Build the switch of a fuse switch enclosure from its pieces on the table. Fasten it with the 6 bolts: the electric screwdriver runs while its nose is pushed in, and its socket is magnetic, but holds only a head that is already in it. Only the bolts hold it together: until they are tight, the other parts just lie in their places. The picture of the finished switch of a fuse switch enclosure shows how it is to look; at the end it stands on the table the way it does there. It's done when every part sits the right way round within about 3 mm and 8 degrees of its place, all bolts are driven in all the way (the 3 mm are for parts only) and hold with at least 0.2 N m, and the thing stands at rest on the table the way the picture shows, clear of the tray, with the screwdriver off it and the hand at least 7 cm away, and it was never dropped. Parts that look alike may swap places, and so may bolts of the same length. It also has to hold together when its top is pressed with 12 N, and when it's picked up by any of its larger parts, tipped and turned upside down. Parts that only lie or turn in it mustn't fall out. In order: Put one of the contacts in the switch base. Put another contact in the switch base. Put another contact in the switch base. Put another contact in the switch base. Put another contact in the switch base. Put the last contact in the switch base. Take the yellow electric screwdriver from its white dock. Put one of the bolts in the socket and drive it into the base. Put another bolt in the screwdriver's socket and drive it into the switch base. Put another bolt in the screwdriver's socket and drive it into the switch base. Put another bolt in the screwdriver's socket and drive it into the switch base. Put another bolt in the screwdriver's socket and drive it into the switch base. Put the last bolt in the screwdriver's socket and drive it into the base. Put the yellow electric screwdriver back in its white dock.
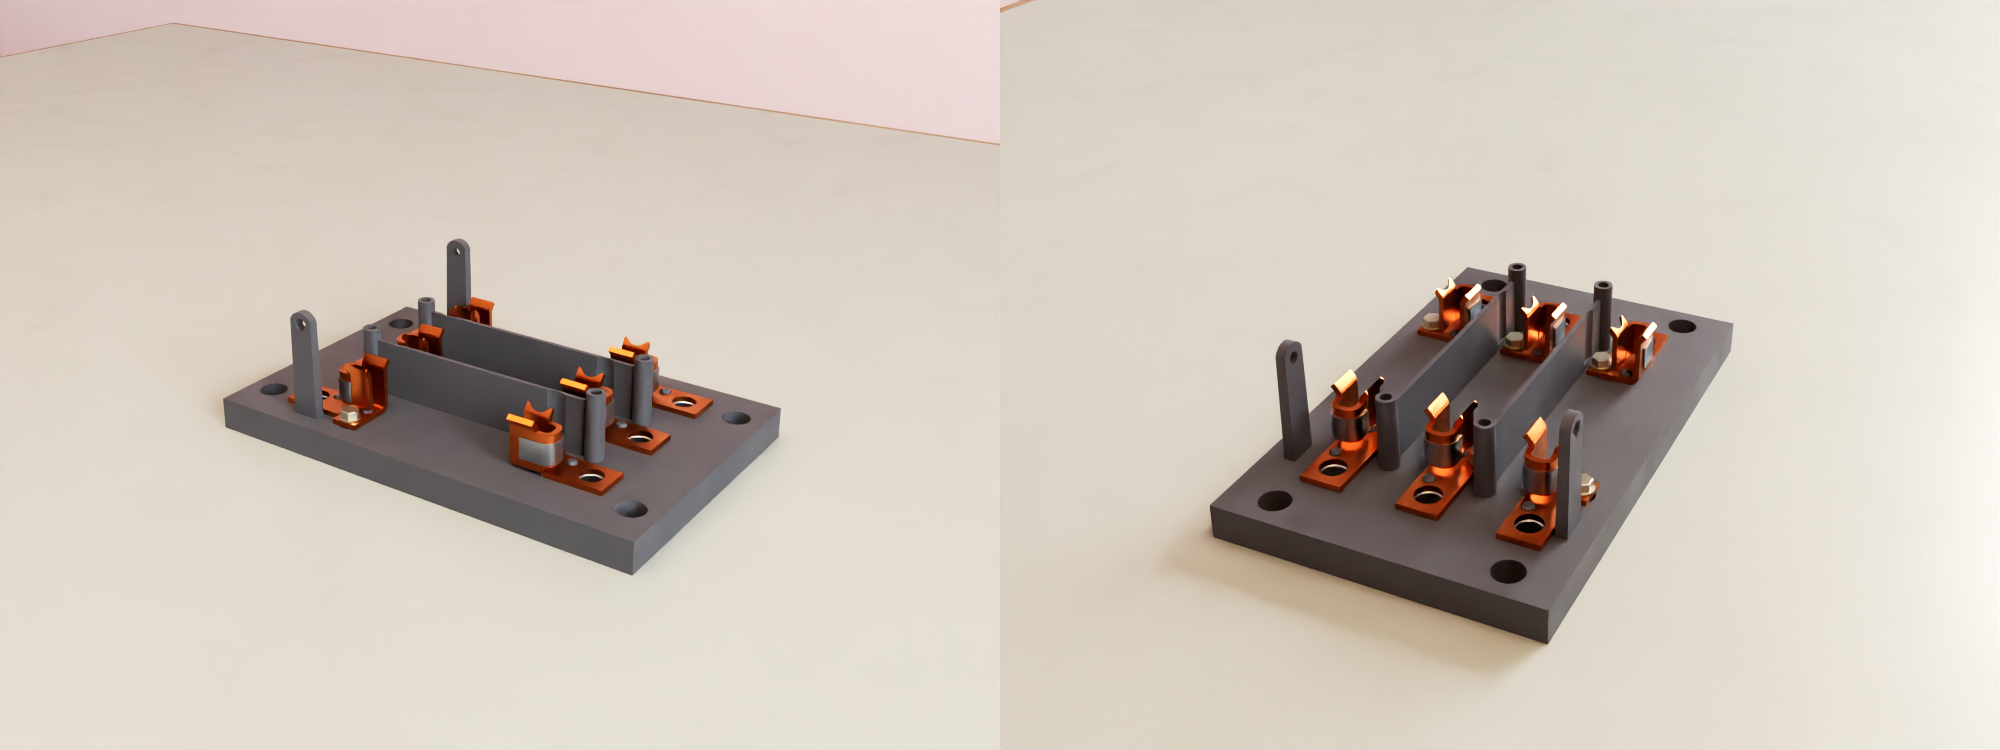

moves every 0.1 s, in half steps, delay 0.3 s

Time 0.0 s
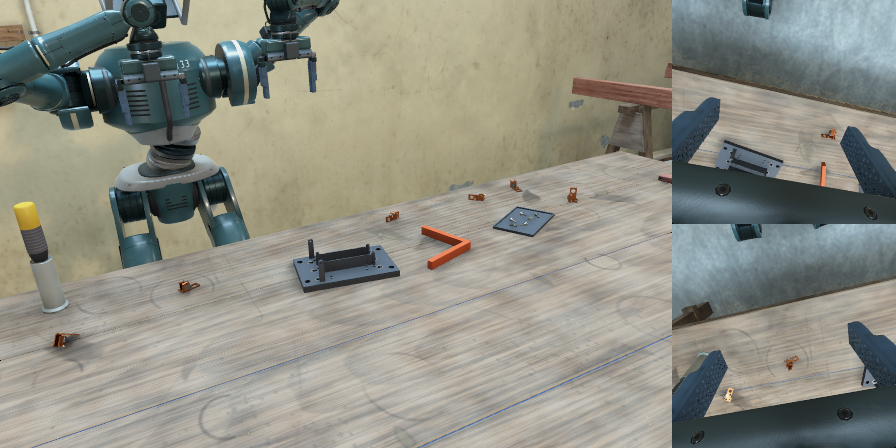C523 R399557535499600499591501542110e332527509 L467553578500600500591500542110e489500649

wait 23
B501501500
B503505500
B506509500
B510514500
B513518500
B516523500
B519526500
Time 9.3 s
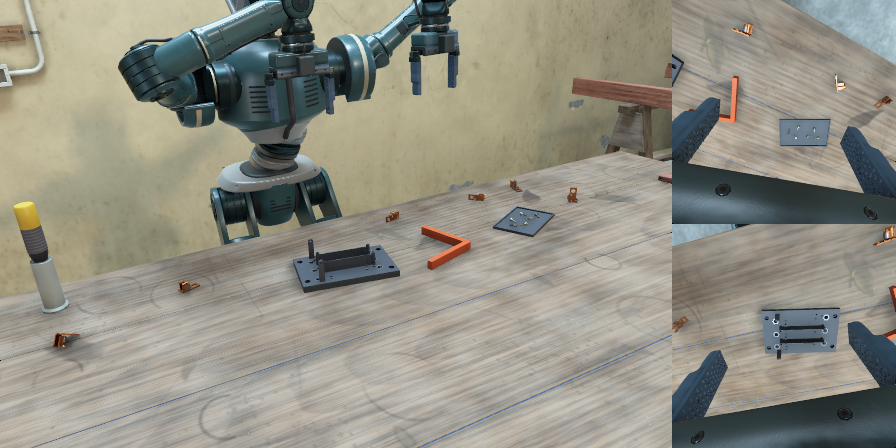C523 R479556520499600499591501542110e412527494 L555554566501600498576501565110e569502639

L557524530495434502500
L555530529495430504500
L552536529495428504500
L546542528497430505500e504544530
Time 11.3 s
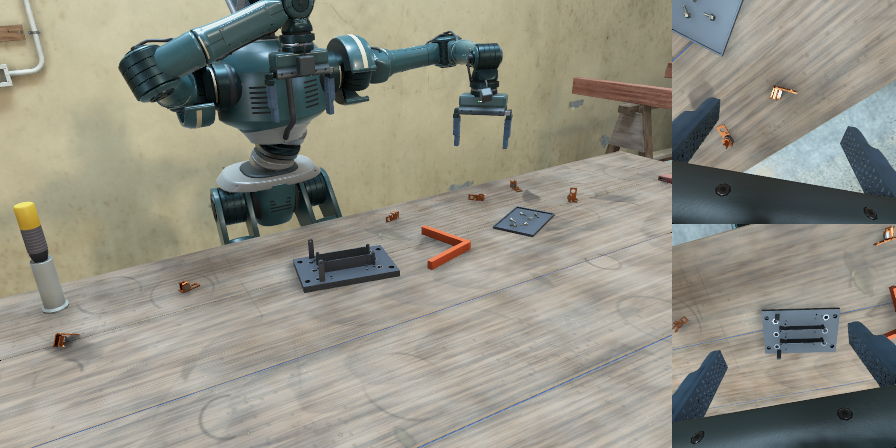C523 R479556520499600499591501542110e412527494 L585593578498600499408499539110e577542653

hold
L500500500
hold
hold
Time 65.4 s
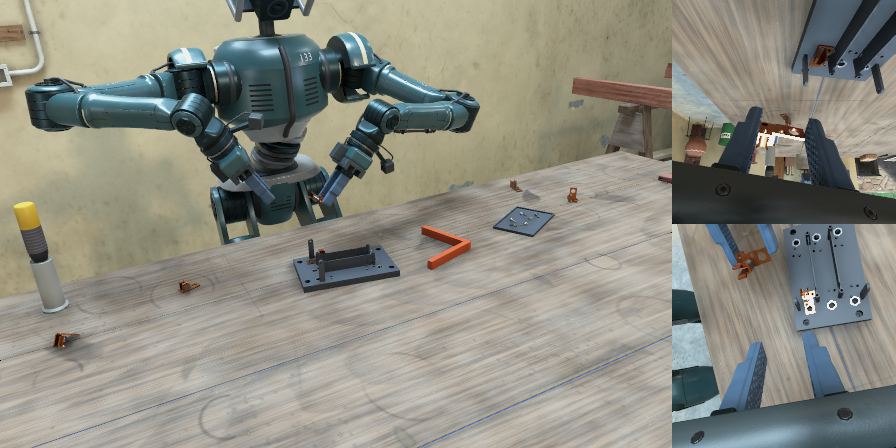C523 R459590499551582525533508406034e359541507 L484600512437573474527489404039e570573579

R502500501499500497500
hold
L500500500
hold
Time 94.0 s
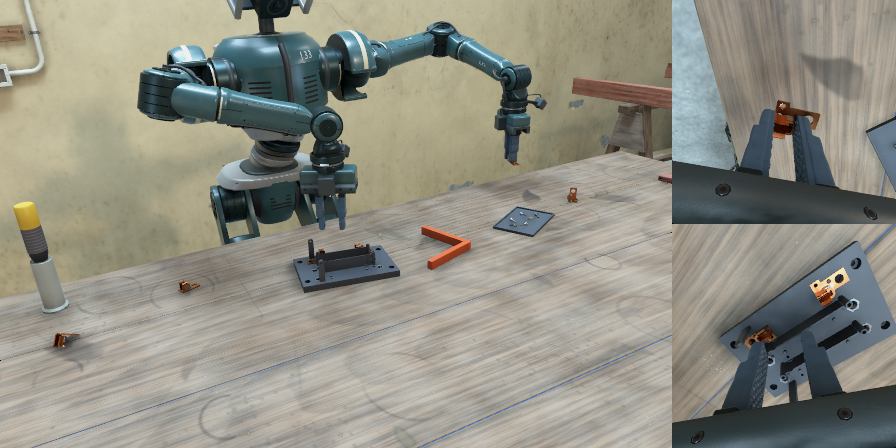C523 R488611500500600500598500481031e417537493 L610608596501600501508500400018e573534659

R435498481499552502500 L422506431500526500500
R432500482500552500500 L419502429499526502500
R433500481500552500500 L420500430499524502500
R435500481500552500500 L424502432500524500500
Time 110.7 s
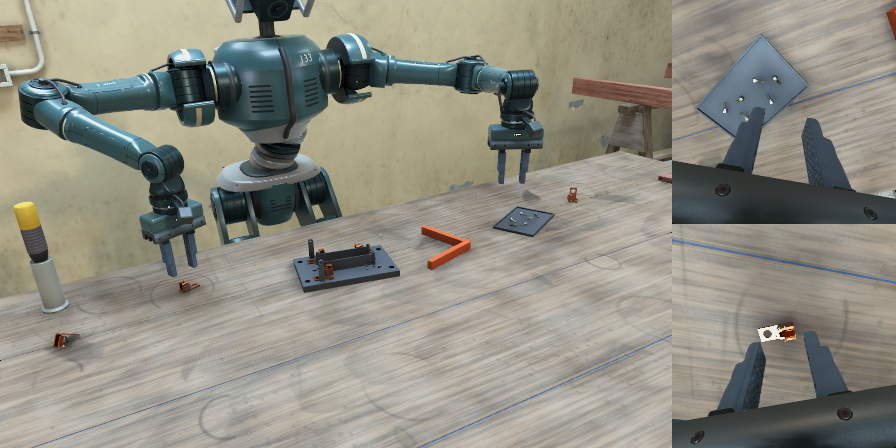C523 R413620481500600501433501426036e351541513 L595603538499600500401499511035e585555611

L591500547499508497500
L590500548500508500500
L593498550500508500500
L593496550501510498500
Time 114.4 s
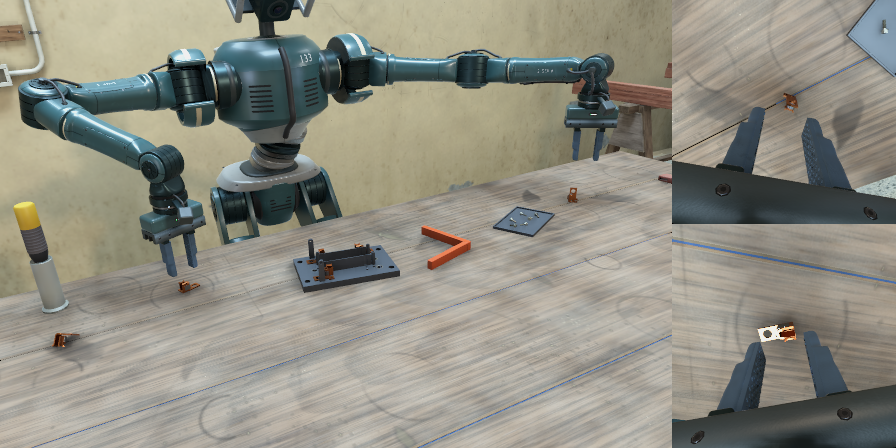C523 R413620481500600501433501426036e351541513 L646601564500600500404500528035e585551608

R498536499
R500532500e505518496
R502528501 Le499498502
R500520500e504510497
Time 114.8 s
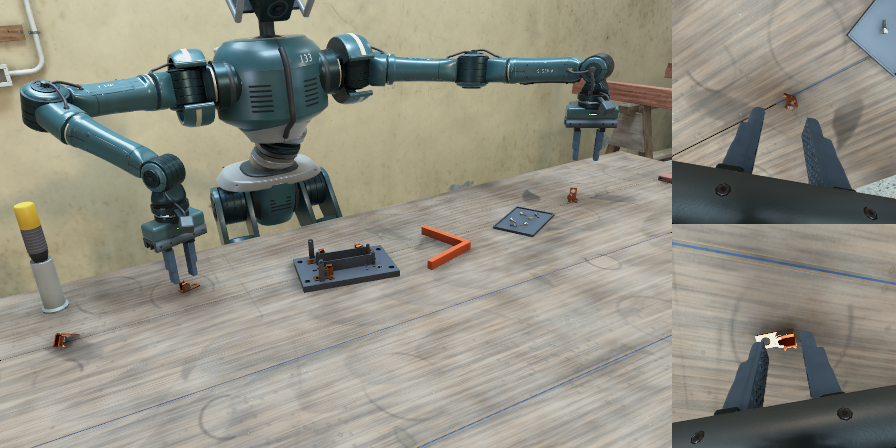C523 R413626480500600501433501426030e352542512 L646601564500600500404500528035e585551608

Le500492500
R499504502e497510501
hold
hold
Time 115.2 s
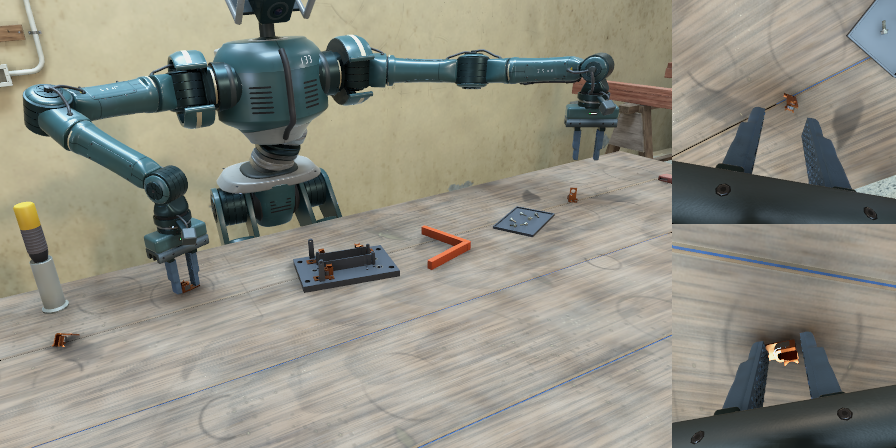C523 R413631481500600501433501426030e353543511 L646601564500600500404500528035e585551608

hold
R500500500500500500481
hold
hold
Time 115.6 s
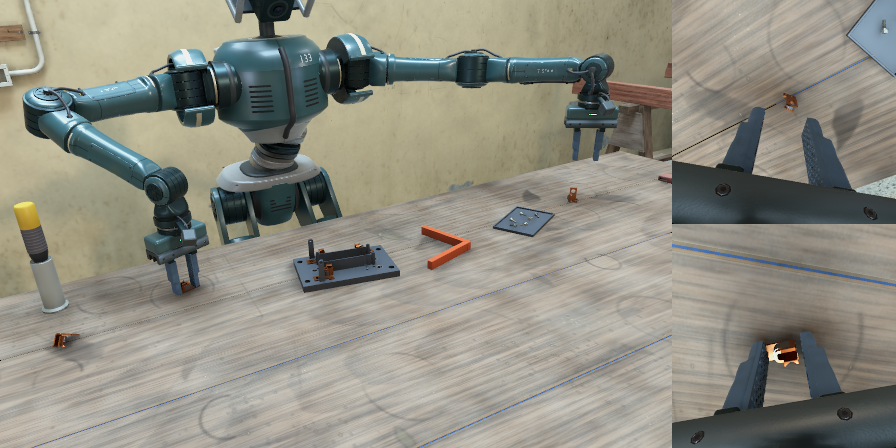C523 R413631481500600501433501426030e353545511 L646601564500600500404500528035e585551608

hold
hold
hold
hold
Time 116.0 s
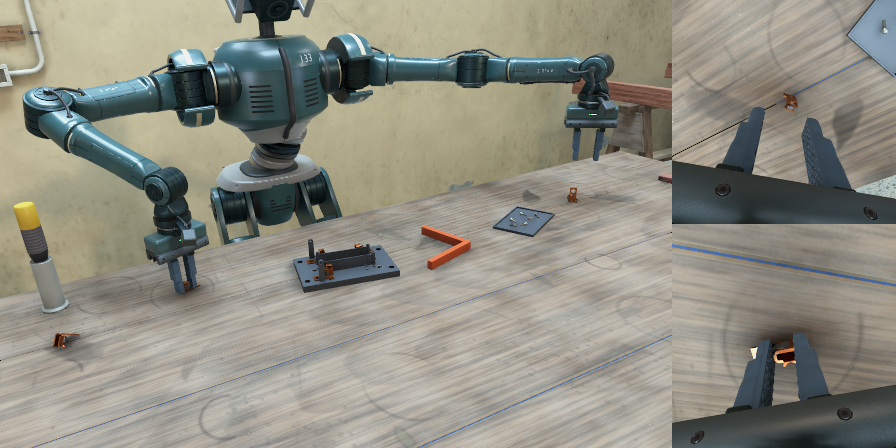C523 R413631481500600501433501426018e353545511 L646601564500600500404500528035e585550608

R500500500500500500490
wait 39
R500498500
R500480500 L498514503500502500500
R501456503 L493530508500506500503
R501428503500502500500 L490546513498510499500
R504410500500504500500 L490554517498512499496
R526418503502508501500 L492546514500510500500
R552438509502514501500 L493532508500508500500
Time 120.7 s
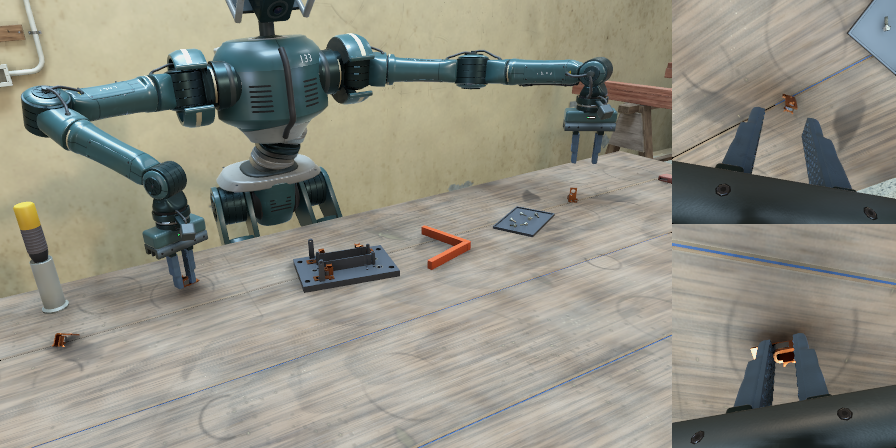C523 R413626481500600501433501426018e352544512 L646604565500600500405500530038e585552610

R578464512500516500500e554472457 L495518504
R597486516500516500500 L498506503
R603496517500518500500
R602500519500518500500
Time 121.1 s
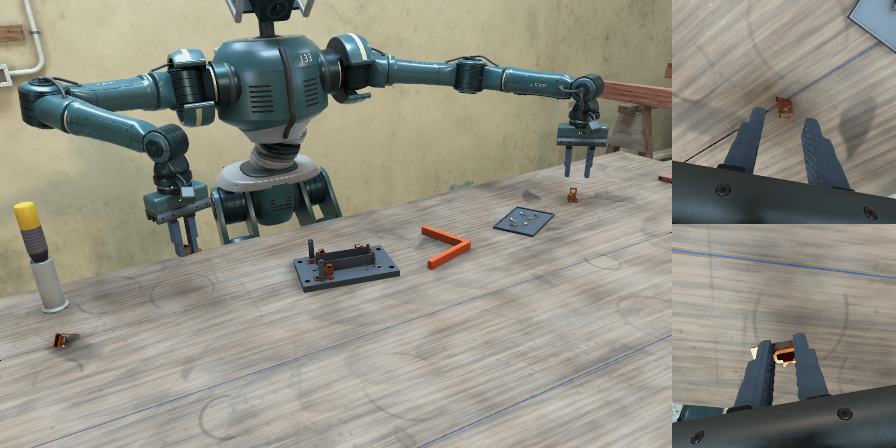C523 R421609482500600501427501432018e356538509 L644614568501600500407501537034e585555616

R602496519500518500500
R606496521501516498500e597486463
R606498516499516497500
R603500512498518499500
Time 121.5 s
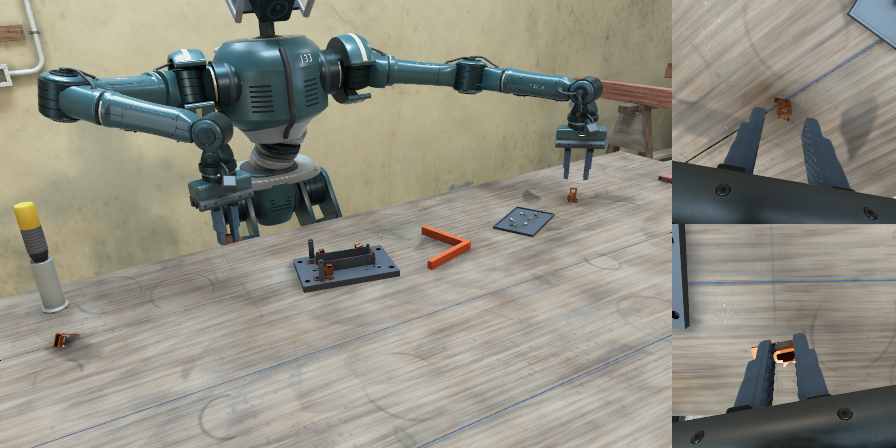C523 R440608485499600501420500440018e370536501 L644614568501600499407501537034e585555616

R602502514500518500500
R603504517500516500500
R602504519498516499500
R600504518499518497500
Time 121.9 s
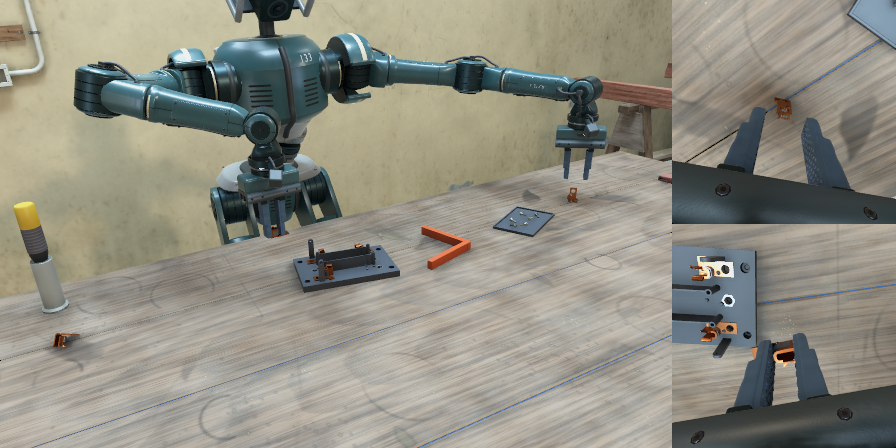C523 R462607489500600501413500451018e391534494 L644614568501600499407501537034e585555616

R599500517499518497500
R597500516500516500500e594502516
R584518510500516500500 Le501500498
R566542505498514499500
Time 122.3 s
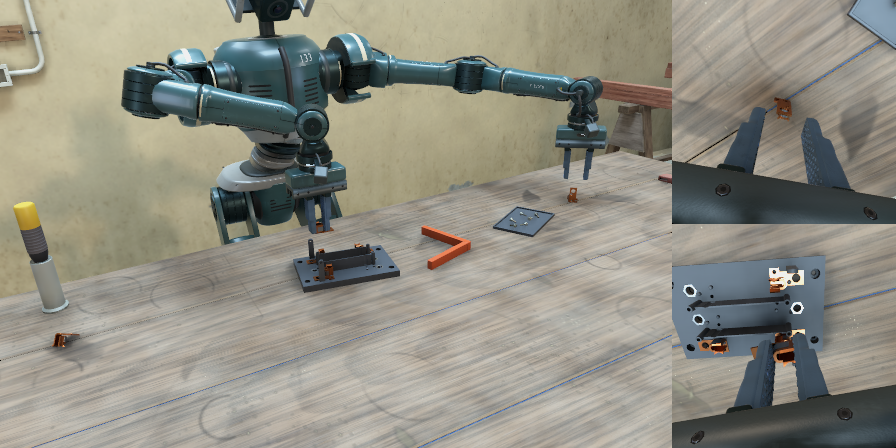C523 R484608493500600501407500463018e413535493 L644614568501600499407501537034e585555616

R537554500498510499500
R513542498
R498528499
hold
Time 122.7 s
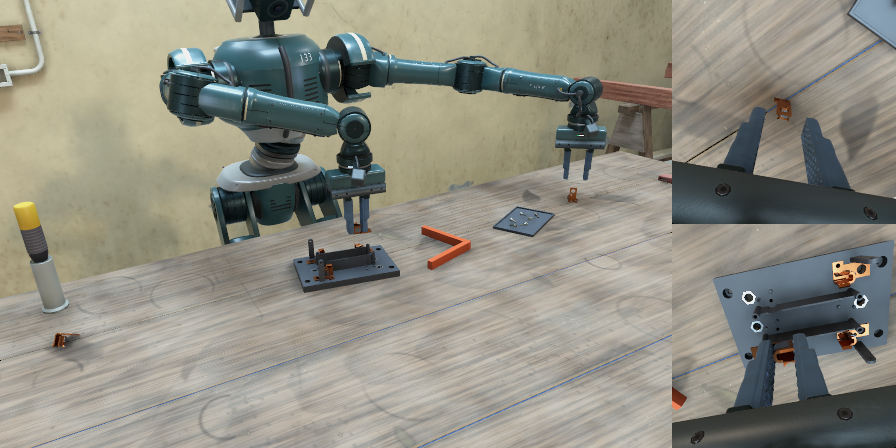C523 R502613496500600501403500474018e431540496 L644615568500600500407501537034e585555616

hold
hold
hold
hold
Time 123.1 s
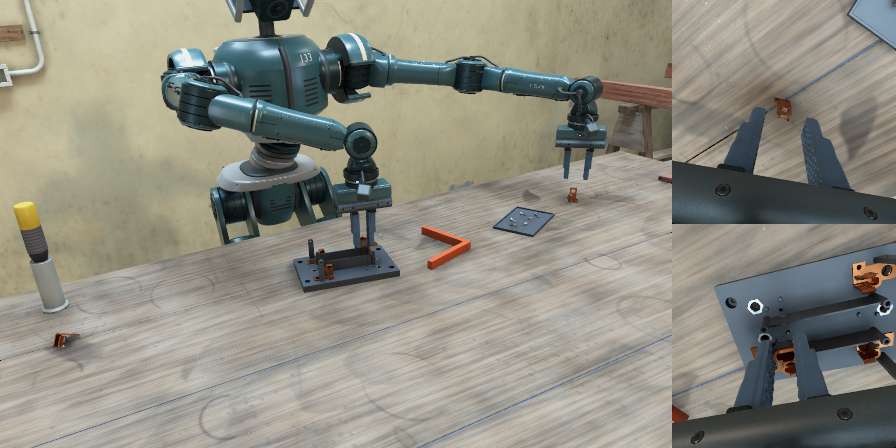C523 R504619496500600500403500476018e433543497 L644614568501600499407501537034e585555616

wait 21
R503508499
R504524500501500498500
R503534502
R503532504
R500522504
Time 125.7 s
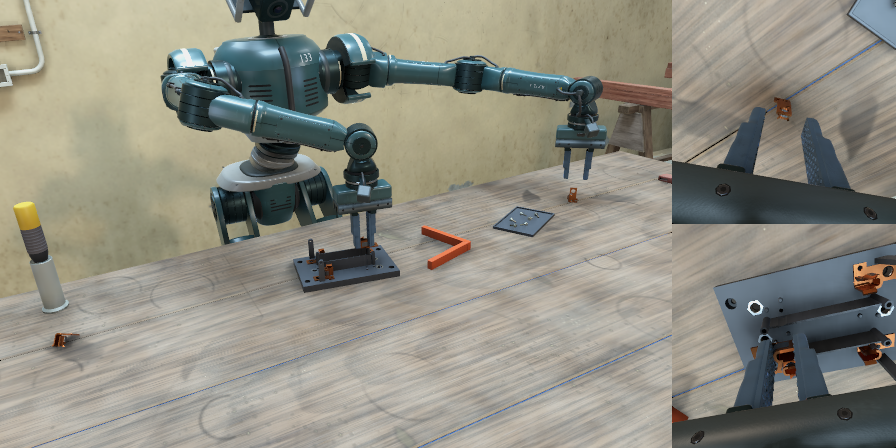C523 R504620495500600501403500476018e433543497 L644614568501600499407501537034e585555616

hold
hold
hold
R500500500
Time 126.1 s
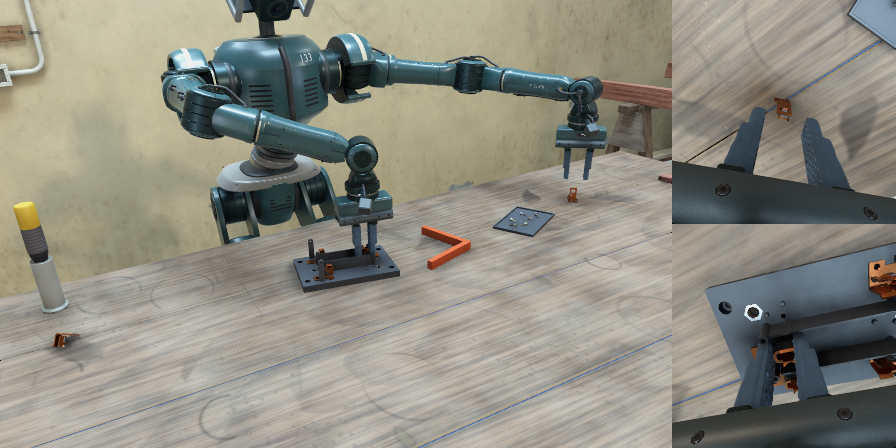C523 R504626496501600501403501476018e434547497 L644614568501600499407501537034e585555616

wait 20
R500502500
R500508500
R500512500
R500510500
R500508500
hold
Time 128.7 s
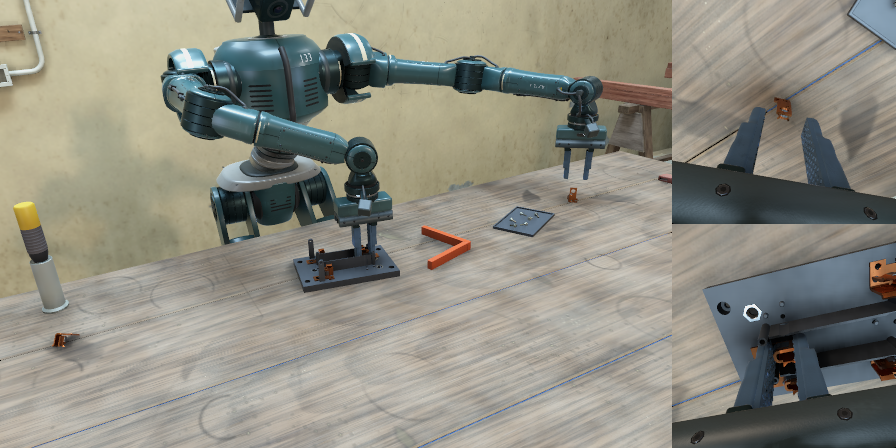C523 R504626496501600501403501476018e434547497 L644614568501600499407501537034e585555616

hold
hold
hold
hold
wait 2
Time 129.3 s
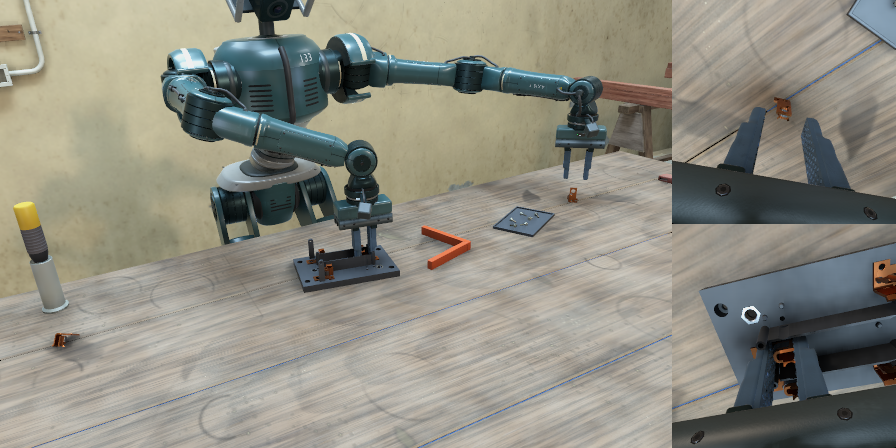C523 R504628496501600501403501476018e434548497 L644614568501600499407501537034e585555616

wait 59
R500504500500500500515 L500502500500500500494
R500504500500500500508 L498514499
R501500498 L498532499
L498540499502500501500
L498538499
R502486501 L501530498
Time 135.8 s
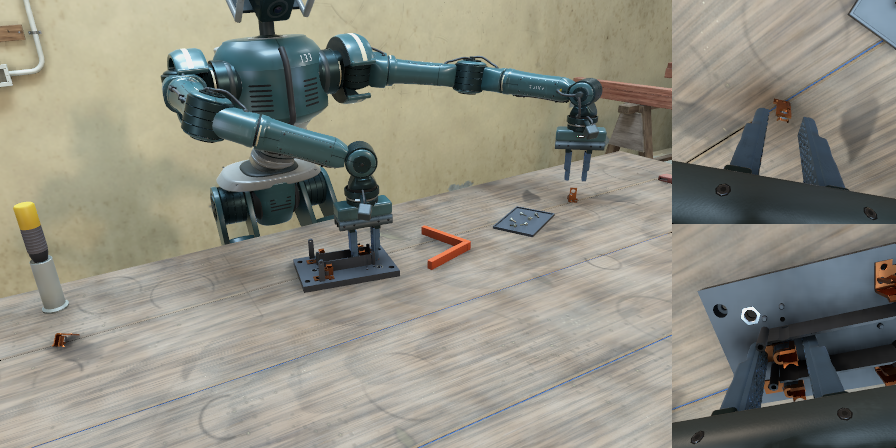C523 R504628496501600501403501476033e434548497 L644616568501600499407501537028e585556616

R502466501 L500524500
R503450499 L500514500
R503440499e497460501 L500506500500500500481
R501444498 Le500500500
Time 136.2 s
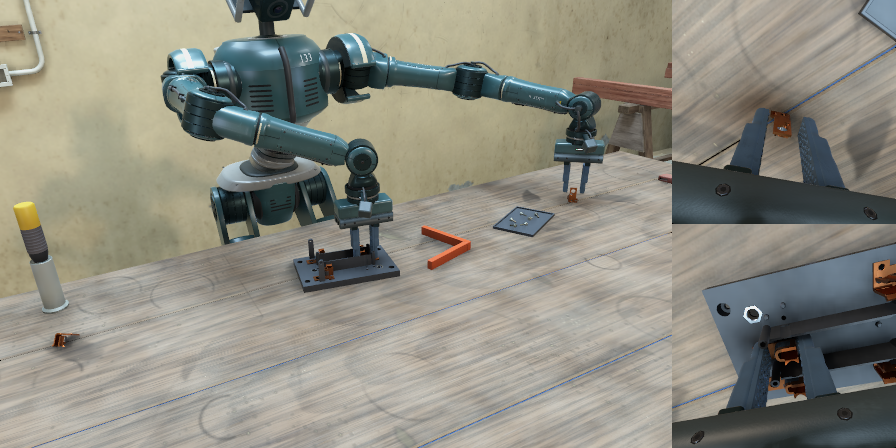C523 R505624496501600501403501476026e434546497 L643624568500600500407500537028e585559613

R500456500
R501472498
R500492500
hold
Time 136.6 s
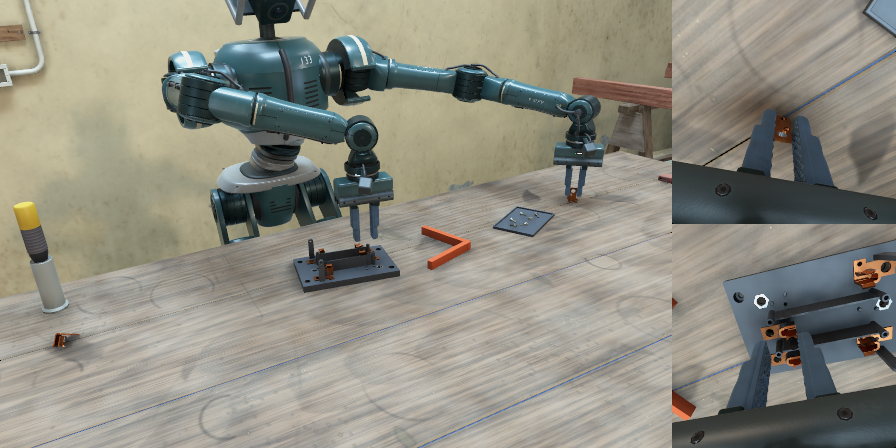C523 R505613496501600501403502476026e433539497 L644625568500600500407500537016e585559613

hold
hold
hold
hold
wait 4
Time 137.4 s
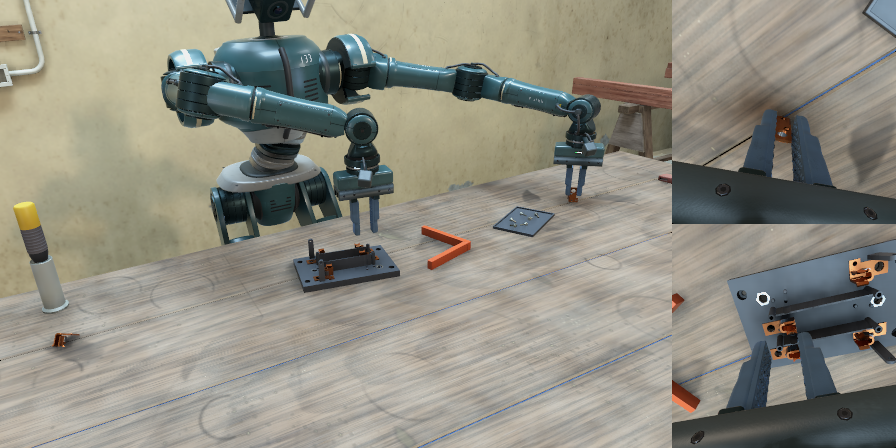C523 R505612496501600501403501476026e433538497 L643625568500600500407500537015e585559613

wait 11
R501498507498498499500 L500488500
R504492518498496495500 L500466500
R507486532498494487505 L495442497497494501500
R512482544496490482500 L482426495494484506500
R513478554496488479500 L454434492490470513500
R514474561494488478500 L419462489486454520500
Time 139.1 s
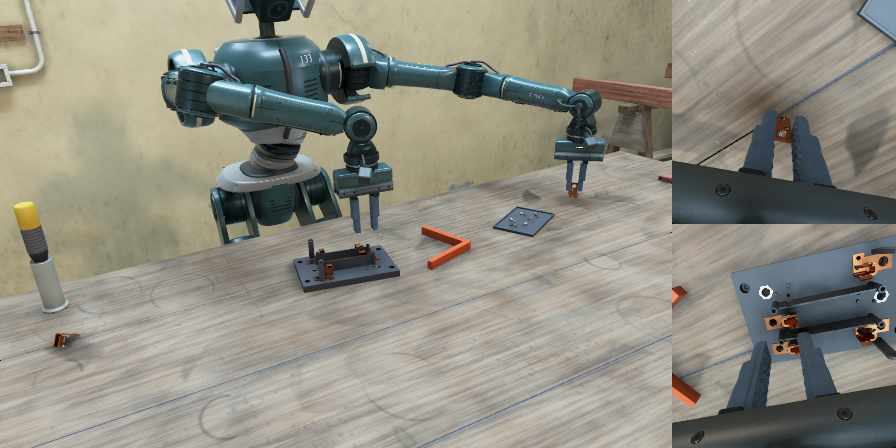C523 R506611498504600500403504474026e433537497 L643620568500600500407500537015e585558614

R515472566495488476500 L395486487487446527500
R519472568493486475500 L389492485487442532500
R521472569493486475500 L388492483489442533500
R521470569492488477505 L389492481491442536500
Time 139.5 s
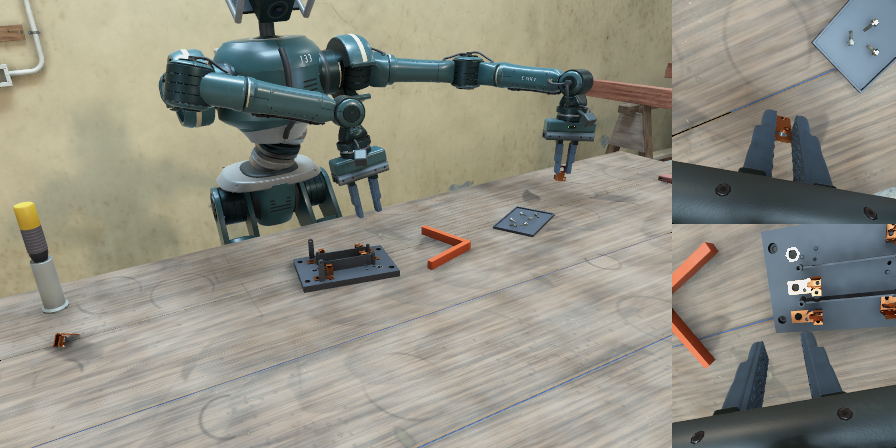C523 R509606510520598497408517466031e428534496 L631609566491599491401492512015e585554624

R521470569490488476503 L388492478494444538500
R519470568490488476500 L391490482496446539500
R517470567490488476500 L388488483497446542500
R517470567490488476500 L390486484500446544500
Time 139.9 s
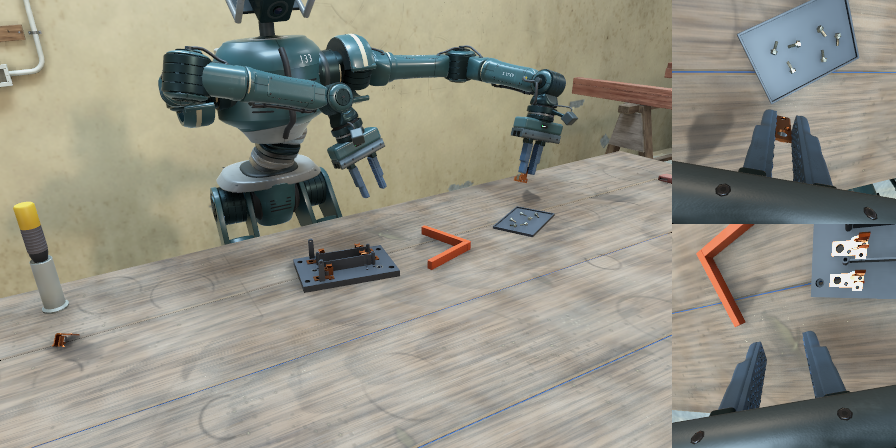C523 R513600525537593494416531456036e428530497 L608607562474594477409468472015e583550638

R516472564489488478500 L389486481502448545500
R513476558490490481500 L391488482504452546500
R510482547493492484500 L390488484506454550500
R508486534493494487500 L387486480508456551500
